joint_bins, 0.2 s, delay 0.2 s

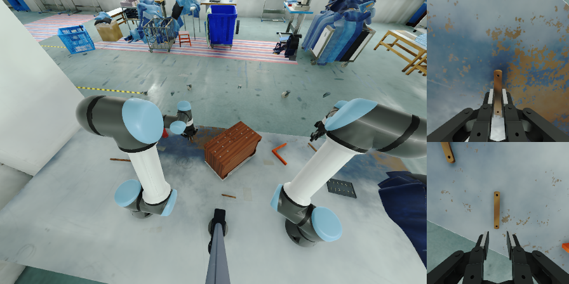R joints -31 24 103 127 90 -61, 634 -603 74, 0 0 -100, -50 87 0, 30. L joints 1 15 121 136 90 34, 537 273 50, 0 0 -100, 54 -84 0, 11. Camera -87 11 856, 60 9 -80, 15 -99 0

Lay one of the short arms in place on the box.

128 128 128 128 128 128 89 135 112 121 105 128 122 1
